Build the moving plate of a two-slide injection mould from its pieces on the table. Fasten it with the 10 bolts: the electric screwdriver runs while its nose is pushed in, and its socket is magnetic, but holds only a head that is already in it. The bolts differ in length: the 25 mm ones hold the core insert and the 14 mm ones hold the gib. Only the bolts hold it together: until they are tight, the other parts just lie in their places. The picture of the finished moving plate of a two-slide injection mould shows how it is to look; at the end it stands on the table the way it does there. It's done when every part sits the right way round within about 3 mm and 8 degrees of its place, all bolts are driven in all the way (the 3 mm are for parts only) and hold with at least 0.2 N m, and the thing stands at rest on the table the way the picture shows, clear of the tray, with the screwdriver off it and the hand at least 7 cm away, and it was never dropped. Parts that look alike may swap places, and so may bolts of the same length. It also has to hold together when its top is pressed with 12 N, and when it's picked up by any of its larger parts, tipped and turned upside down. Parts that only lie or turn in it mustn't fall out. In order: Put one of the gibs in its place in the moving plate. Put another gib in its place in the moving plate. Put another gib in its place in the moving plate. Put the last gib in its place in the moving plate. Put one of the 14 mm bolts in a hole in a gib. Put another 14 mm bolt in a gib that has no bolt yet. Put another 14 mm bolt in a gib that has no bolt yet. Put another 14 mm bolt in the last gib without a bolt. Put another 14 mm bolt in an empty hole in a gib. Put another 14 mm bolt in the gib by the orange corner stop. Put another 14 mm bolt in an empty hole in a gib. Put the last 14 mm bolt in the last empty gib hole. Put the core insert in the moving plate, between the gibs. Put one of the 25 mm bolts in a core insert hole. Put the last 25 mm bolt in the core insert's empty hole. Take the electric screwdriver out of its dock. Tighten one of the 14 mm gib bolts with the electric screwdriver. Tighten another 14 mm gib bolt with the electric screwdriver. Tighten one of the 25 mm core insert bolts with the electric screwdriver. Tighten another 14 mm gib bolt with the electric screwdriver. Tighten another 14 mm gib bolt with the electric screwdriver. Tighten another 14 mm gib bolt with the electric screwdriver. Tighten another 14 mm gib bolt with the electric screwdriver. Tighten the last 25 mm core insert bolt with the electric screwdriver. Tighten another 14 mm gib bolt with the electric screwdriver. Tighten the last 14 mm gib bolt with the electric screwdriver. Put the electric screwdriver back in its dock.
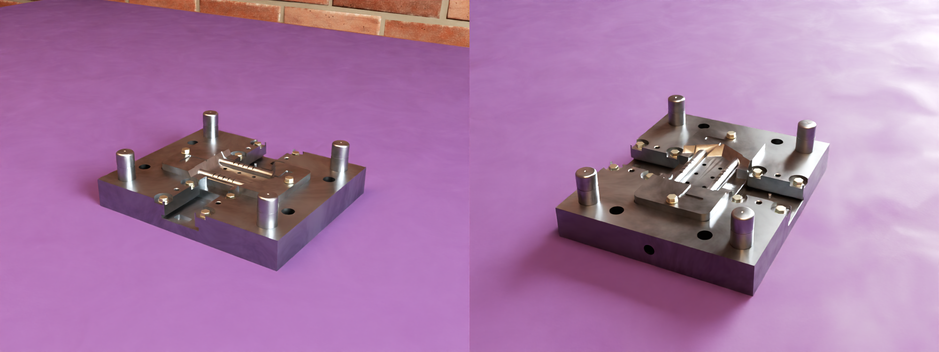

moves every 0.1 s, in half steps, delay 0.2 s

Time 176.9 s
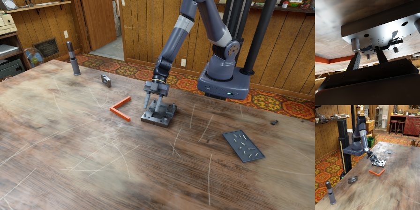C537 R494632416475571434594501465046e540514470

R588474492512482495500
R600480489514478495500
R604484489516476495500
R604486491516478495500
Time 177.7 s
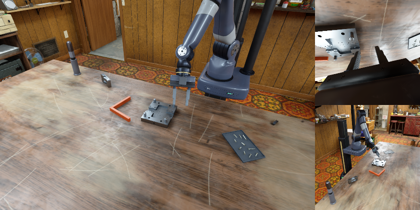C537 R531622413495583445600500491046e566500471

R608496487516478499505
R606496489516476499500
R606498491516476501500
R608498491516478501500
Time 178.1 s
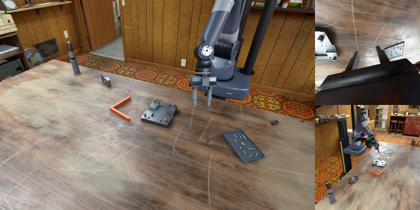C537 R554621411503590456600500508051e578496472

R608500489516478501500
R604504489516478503500
R604506489516476503503
R604506491516476503500
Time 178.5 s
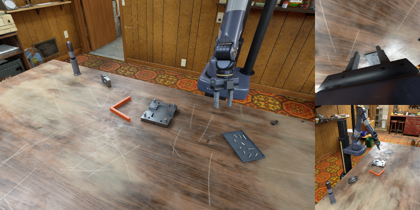C537 R578621409507595469597501525051e587495471

R604508489516478503500
R606510491514478505495
R610512493514478505500
R610516491514478505500
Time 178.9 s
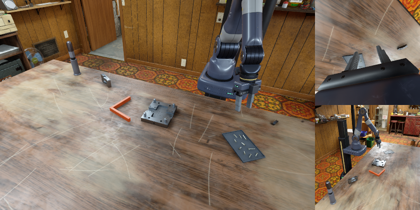C537 R600623407507598482591501542054e595496466

R604522489514478505500
R594524490514480505500
R584524490512482505500
R562524493508486504500
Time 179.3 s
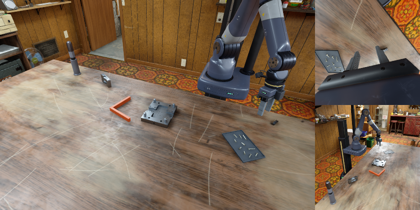C537 R623626405503600493583501556049e606500458

R540522496504492502500
R520516499502496500500
R508510502
hold
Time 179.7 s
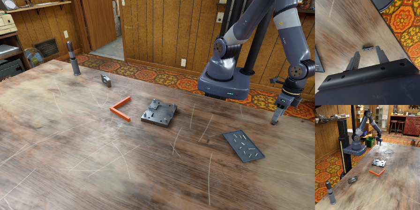C537 R637631404499600500576501565049e615506451

hold
hold
hold
hold
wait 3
